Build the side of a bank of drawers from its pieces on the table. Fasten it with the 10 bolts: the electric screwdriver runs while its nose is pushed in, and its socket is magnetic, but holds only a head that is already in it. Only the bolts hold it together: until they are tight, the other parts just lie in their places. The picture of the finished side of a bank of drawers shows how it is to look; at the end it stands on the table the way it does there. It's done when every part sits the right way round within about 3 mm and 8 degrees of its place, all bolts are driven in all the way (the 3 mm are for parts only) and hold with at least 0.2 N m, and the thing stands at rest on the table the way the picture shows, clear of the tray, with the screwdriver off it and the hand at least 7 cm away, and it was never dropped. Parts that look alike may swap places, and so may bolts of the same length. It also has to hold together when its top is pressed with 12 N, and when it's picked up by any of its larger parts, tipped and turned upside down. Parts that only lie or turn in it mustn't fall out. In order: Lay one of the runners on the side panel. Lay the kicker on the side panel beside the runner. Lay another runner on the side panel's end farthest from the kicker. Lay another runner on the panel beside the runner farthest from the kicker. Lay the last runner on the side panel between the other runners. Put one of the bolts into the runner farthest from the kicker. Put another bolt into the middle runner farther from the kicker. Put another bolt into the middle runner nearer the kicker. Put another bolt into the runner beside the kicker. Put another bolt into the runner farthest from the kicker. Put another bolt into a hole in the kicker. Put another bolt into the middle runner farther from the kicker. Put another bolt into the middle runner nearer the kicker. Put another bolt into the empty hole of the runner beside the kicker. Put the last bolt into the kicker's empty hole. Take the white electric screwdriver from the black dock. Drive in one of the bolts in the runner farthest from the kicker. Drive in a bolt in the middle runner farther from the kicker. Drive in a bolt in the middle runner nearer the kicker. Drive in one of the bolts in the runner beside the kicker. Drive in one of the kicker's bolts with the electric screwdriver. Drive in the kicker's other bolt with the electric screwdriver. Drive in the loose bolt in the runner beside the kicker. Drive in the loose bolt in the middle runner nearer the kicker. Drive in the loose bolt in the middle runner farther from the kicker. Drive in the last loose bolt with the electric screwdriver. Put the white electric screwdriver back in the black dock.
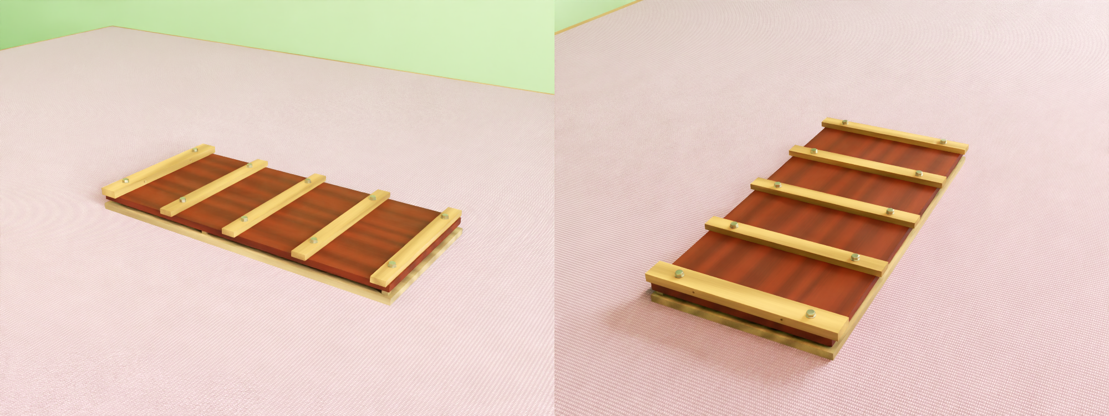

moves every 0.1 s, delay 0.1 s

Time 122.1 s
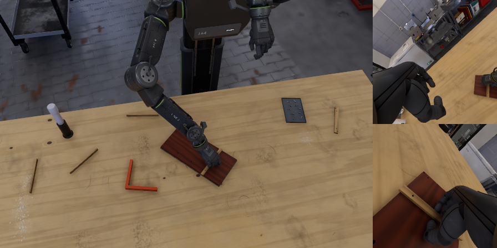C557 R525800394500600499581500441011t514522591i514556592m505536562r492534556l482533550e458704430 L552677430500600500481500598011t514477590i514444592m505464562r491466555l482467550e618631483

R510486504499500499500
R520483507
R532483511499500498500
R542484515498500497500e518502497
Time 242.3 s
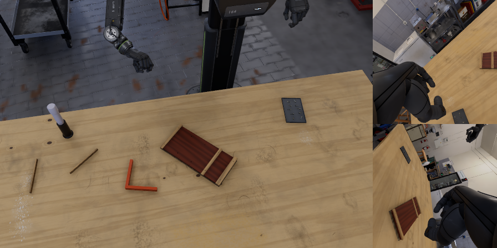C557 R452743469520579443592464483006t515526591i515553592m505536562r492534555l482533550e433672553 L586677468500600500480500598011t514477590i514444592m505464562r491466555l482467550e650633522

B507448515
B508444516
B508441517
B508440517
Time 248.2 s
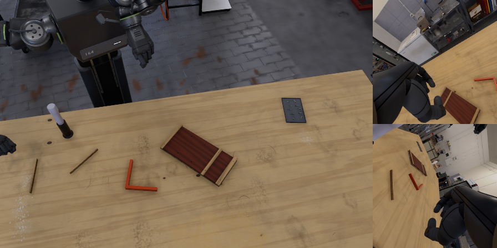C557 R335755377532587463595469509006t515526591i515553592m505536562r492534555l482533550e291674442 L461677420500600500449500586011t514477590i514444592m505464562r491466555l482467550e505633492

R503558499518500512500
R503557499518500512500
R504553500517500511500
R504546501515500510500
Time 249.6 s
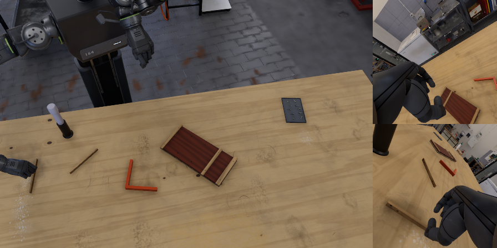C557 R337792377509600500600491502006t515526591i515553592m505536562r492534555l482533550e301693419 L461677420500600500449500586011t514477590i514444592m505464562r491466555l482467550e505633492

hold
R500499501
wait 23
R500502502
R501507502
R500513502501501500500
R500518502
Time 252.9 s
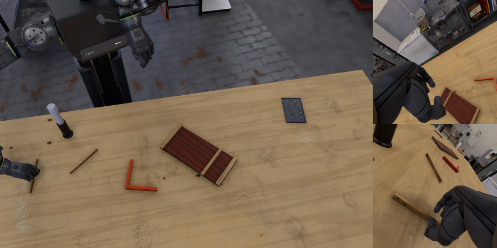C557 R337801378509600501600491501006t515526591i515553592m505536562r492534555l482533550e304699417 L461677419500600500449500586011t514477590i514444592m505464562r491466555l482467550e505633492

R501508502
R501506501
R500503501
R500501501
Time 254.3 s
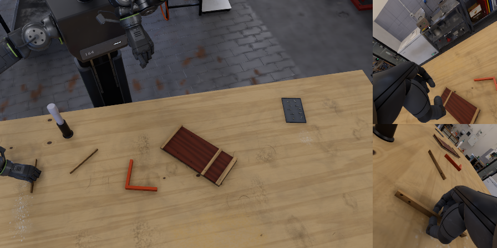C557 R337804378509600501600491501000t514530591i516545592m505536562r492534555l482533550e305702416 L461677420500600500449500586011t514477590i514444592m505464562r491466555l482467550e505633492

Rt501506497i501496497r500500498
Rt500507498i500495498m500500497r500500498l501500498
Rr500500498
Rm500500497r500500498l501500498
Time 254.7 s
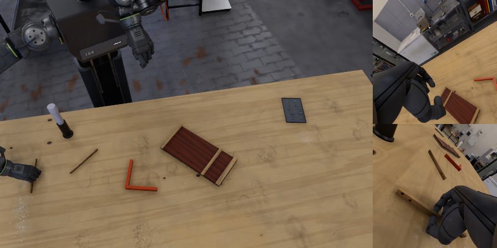C557 R337804378509600501600491501000t515531590i516545591m505536559r492534553l482533548e305702416 L461677419500600500449500586011t514477590i514444592m505464562r491466555l482467550e505633492

Rt501507497i501494497r500500498l500500498
Rm500500497r500500498l500500498
Ri501493496r500500498l500500498
Rr500500498
Rm500501499r500501498l500501499
hold
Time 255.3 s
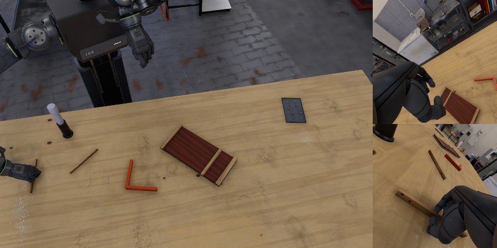C557 R337804378509600501600491501000t514531590i516545592m505536554r492534549l483533544e305702416 L461677419500600500449500586011t514477590i514444592m505464562r491466555l482467550e505633492

Rm500501499
Rr499501499l500501499
hold
hold
Rr500501499l500501500
hold
hold
Rt502507496
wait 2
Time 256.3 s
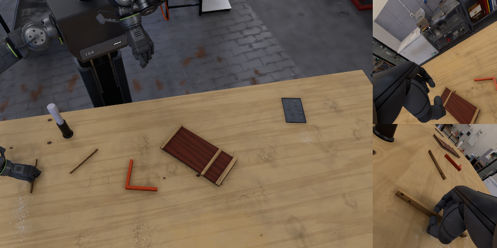C557 R337804378509600501600491501000t514531590i516545592m505537553r491536547l482536543e305702416 L461677419500600500449500586011t514477590i514444592m505464562r491466555l482467550e505633492

hold
hold
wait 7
Ri501494497
Rt501506497
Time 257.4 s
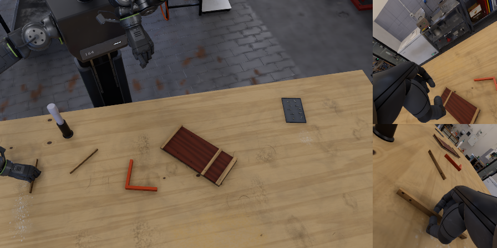C557 R337804378509600501600491501000t515531590i516545592m505537553r491536547l482536543e305702416 L461677419500600500449500586011t514477590i514444592m505464562r491466555l482467550e505633492

R500497501i501495497
R500495501t501505497
R500490501i501496498
R501485502t501504498
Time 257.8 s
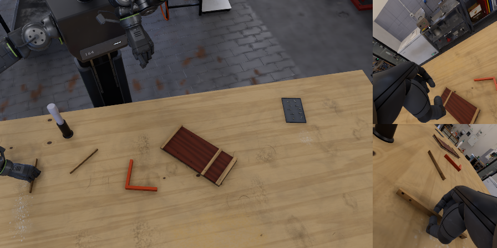C557 R337803378509600501600491501000t515531590i516545592m505537553r491536547l482536543e305702416 L461677419500600500449500586011t514477590i514444592m505464562r491466555l482467550e505633492

R503479502
R508476503499501499500
R518476504499502498500r500500501l500499501
R529478506499503497500m500500501
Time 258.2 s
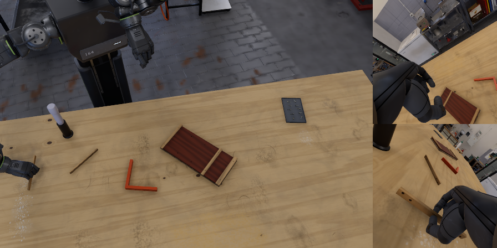C557 R339796378509600500600491500000t515531590i516545592m505537553r491536547l482536543e302697418 L461677419500600500449500586011t514477590i514444592m505464562r491466555l482467550e505633492

R542483509498504495500
R552487511498505494500
R559491512498506494500
R562492512498506494500
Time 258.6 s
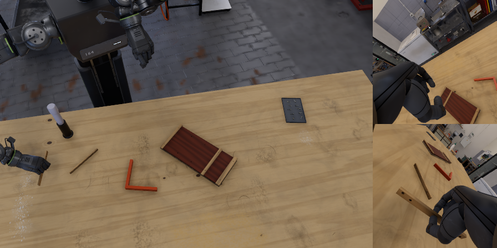C557 R354791381515599497599485495000t515531590i516545592m505537554r491536548l482535544e301693419 L461677420500600500449500586011t514477590i514444592m505464562r491466555l482467550e505633492

R563492512498506494500
R563491512498506495500
R564491513498507495500
R564492514499507496500
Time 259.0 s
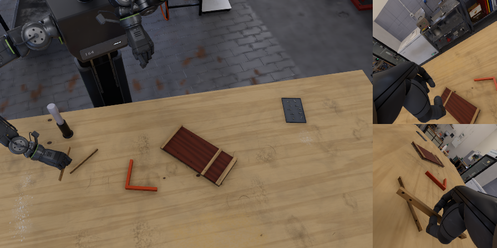C557 R376788385520598494597479488000t515531590i516545592m505537554r491536548l482535544e303696417 L461677419500600500449500586011t514477590i514444592m505464562r491466555l482467550e505633492

R564494514500507496500
R564494513500507497500e528516474
R563495514500508498500
R562497517500508499500
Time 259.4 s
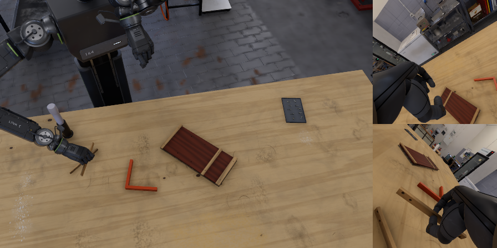C557 R400786389524597492595475479000t515531590i516545592m505537554r491536548l482535544e310702410 L461676419500600500449500586011t514477590i514444592m505464562r491466555l482467550e505633492

R563498518500508499500
R564498518501507499500e546526476
R563498517501508500500
R561499515501508500500
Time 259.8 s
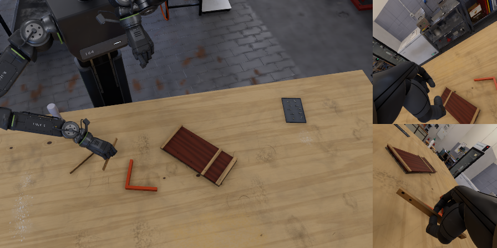C557 R422786395524597491592475470000t515531590i516545592m505537554r491536548l482535544e324711401 L461677420500600500449500586011t514477590i514444592m505464562r491466555l482467550e505632492

R561499515501508501500e557524485
R561500515502508501500
R562500515502509502500e565520492
R563501515502509502500
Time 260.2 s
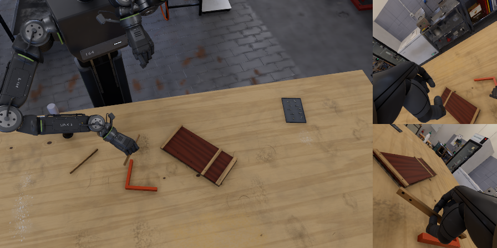C557 R444786400521597491589477460000t515531590i516545592m505537554r491536548l482535544e344719395 L461677420500600500449500586011t514477590i514444592m505464562r491466555l482467550e505633492

R563501515502509502500e569516502
R562502515502509503500
R562501516502509503500
R562501516502510504500e570509519
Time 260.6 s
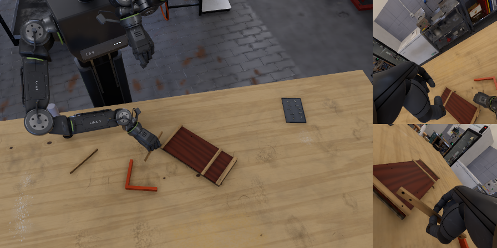C557 R466787405517598492585481450000t515531590i516544592m505537554r491536548l482535544e368726395 L461677420500600500449500586011t514477590i514444592m505464562r491466555l482467550e505633492

R561503517502509504500
R559504516502509504500
R551507514502508504500
R542510511502507503500
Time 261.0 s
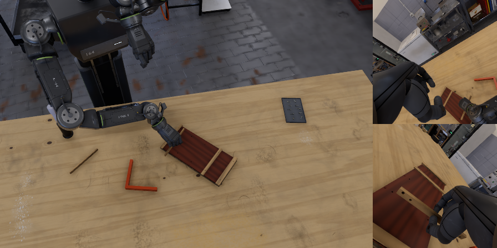C557 R488789411510599493579488440000t515531590i516544592m505537554r491536548l482535544e393729404 L462677420500600500449500586011t514477590i514444592m505464562r491466555l482467550e505633492

R528514507501504502500e530509530
R516517504
R505516501500501500500
R499514499
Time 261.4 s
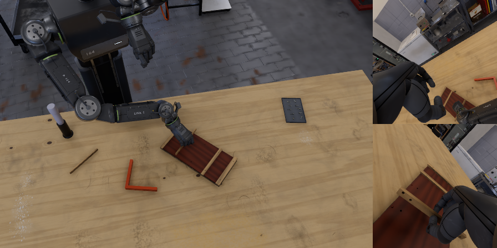C557 R498794414506600494577492436000t515531590i516544592m505537554r491536548l482535544e406731414 L462677420500600500449500586011t514477590i514444592m505464562r491466555l482467550e505632492

R498508500
hold
R499501500
hold
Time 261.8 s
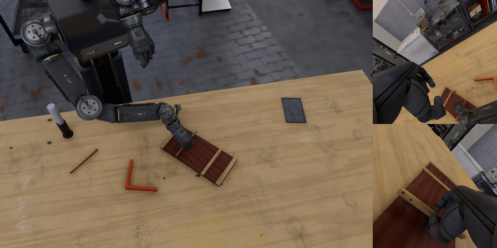C557 R498797414507600494576491436000t515531590i516544592m505537554r491536548l482535544e406733417 L462677420500600500449500586011t514477590i514444592m505464562r491466555l482467550e505632492

hold
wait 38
Rt501503499
R500501500
R500503500499501500500
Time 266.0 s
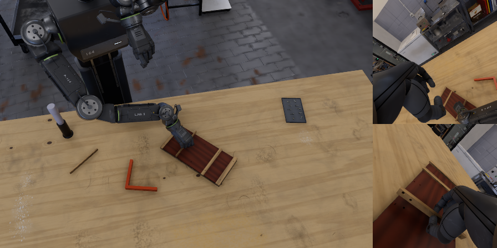C557 R498797414507600494576491436000t515531590i516544592m505537554r491536548l482535544e406733417 L462677420500600500449500586011t514477590i514444592m505464562r491466555l482467550e505632492

R501504500
R500505499499501501500
R501505500499500501500
R500504500
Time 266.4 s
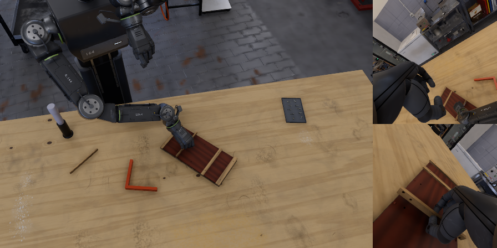C557 R499799413506600494576491435000t515531590i516544592m505537554r491536548l482535544e407733418 L462677420500600500449500586011t514477590i514444592m505464562r491466555l482467550e505632492

R500502501
hold
R499500501
R499500500
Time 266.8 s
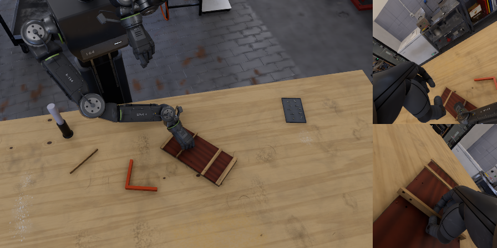C557 R499800413505600493576491435000t515531590i516544592m505537554r491536548l482535544e408734419 L462677420500600500449500586011t514477590i514444592m505464562r491466555l482467550e505632492

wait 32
Rt500504499
hold
hold
Rt500503498
hold
hold
hold
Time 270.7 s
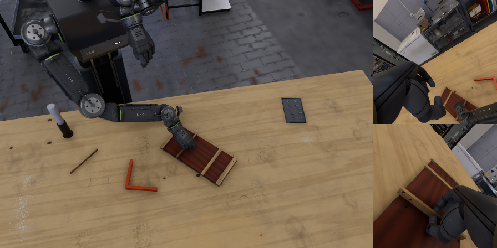C557 R499800413506600493576491435000t515531590i516544592m505537554r491536548l482535544e408734419 L462677420500600500449500586011t514477590i514444592m505464562r491466555l482467550e505632492

hold
hold
B500499500
B501498501
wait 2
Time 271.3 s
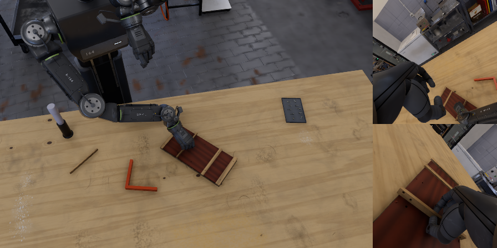C557 R499800413505600493576491436000t515531590i516544592m505537554r491536548l482535544e408734419 L461677420500600500449500586011t514477590i514444592m505464562r491466555l482467550e505632492

hold
hold
hold
hold
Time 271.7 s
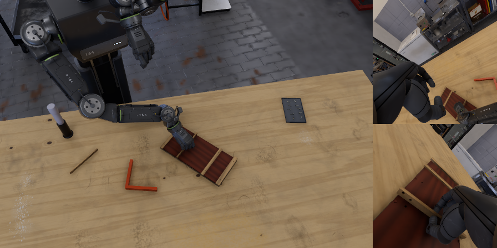C557 R499800413506600493576491436000t515531590i516544592m505537554r491536548l482535544e408734419 L461677419500600500449500586011t514477590i514444592m505464562r491466555l482467550e505632492

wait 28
Rt501503499
hold
hold
hold
hold
hold
hold
hold
hold
Ri501496497
hold
hold
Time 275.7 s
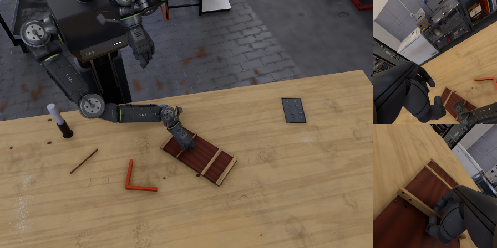C557 R499800413506600493576491436000t515531590i516544592m505537554r491536548l482535544e408734419 L461677419500600500449500586011t514477590i514444592m505464562r491466555l482467550e505632492

Ri500496498
hold
hold
Rt500502499i500497498
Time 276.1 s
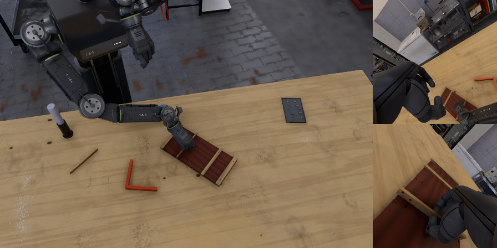C557 R499800413506600493576491436000t515531590i516544592m505537554r491536548l482535544e408734419 L461677419500600500449500586011t514477590i514444592m505464562r491466555l482467550e505632492

Rt500501500i500499500
Rt500499500i500501500
Rt500498500i500502500
Rt500498500i500502500
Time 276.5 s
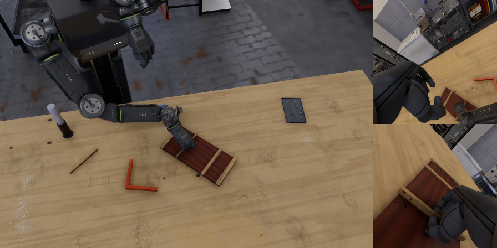C557 R499800413506600493576491436000t515530590i516545592m505537554r491536548l482535544e408734419 L461677419500600500449500586011t514477590i514444592m505464562r491466555l482467550e505632492

Rt500497500i500503500
Rt500493501i500508500m500500502r500500501l500500501
Rt499492501i499509500m500499505r500499504l501498502
Rt499493501m500499506l501499505
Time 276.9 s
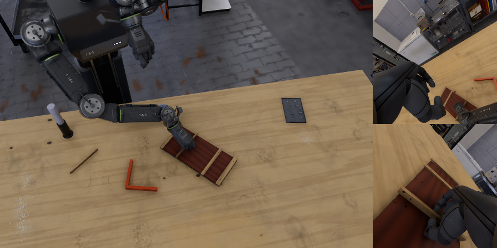C557 R499800413506600493576491436007t515525590i516551592m505537555r492536549l482534544e408734419 L461677419500600500449500586011t514477590i514444592m505464562r491466555l482467550e505632492

Rt499495500m500500505r500498505l500499504
Rt499496500m500500504l500500503
Rr500499503
Rl500500501
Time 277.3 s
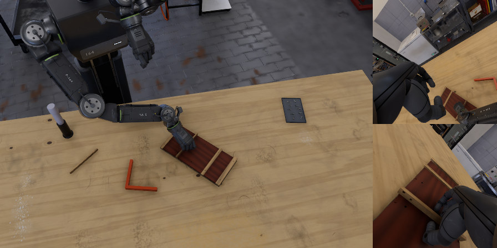C557 R499800413505600493576491436014t514520590i515556592m505536562r492534554l482533549e408734419 L461677419500600500449500586011t514477590i514444592m505464562r491466555l482467550e505632492

Rl500500501
hold
R498499501501499501500
R498498501502497502500t500499501
R497497501503496503500t500500501
R496496502504495503500t500502500
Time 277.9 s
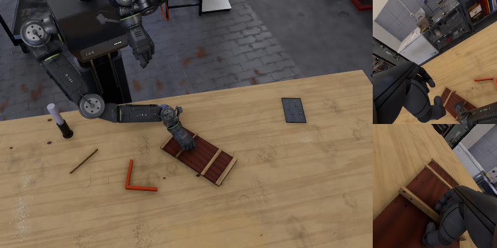C557 R499800413504600494577493437015t514519591i515556592m505536562r492534555l482533550e408733418 L461677419500600500449500586011t514477590i514444592m505464562r491466555l482467550e505632492

R496496502504496503500t501504500
R496497502503496503500
R497498502
R497499502
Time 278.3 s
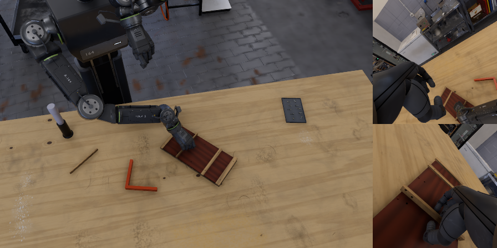C557 R498799414501600499580499441012t514522591i515556592m505536562r492534555l482533550e407732417 L461677419500600500449500586011t514477590i514444592m505464562r491466555l482467550e505632492

R496499502
R495499503
R495499503
R495499503
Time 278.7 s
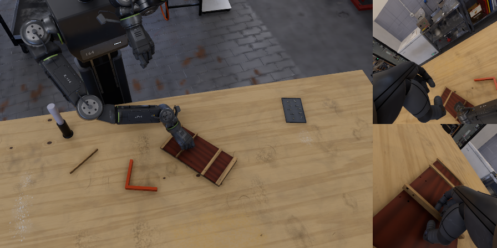C557 R497799414500600499581500441011t515523591i515556592m505536562r492534555l482533550e407732416 L461677419500600500449500586011t514477590i514444592m505464562r491466555l482467550e505632492

R496499502
R497499502
R499500501
R500501501
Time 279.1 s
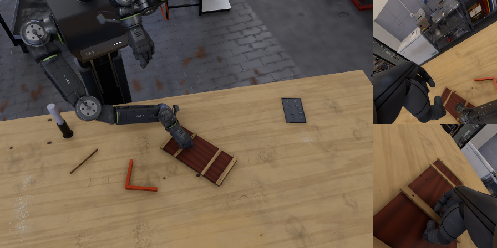C557 R496799415500600499581500441011t515523591i515556592m505536562r492534555l482533550e406732415 L461677419500600500449500586011t514477590i514444592m505464562r491466555l482467550e505632492

R500502500
R500502500
hold
hold
